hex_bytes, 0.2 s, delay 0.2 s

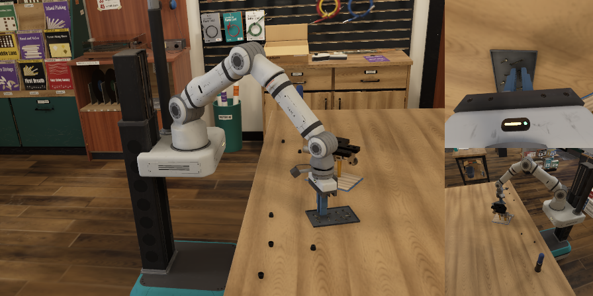R 265 734 1230, 0 100 -1, -21 1 98, 11. Base. Camera 758, -3 38 93, 100 7 0

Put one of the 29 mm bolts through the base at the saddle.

8097F9824800800800E77800800800
